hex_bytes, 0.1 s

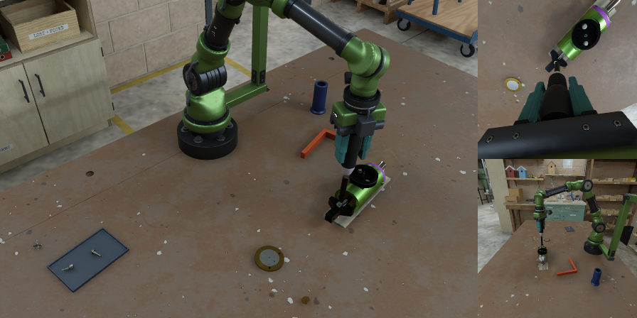R 236 661 782, 0 100 0, 97 0 24, 38. Camera 871, 0 65 76, 100 0 0

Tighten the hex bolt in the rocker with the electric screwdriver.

80280181A800800800B3C
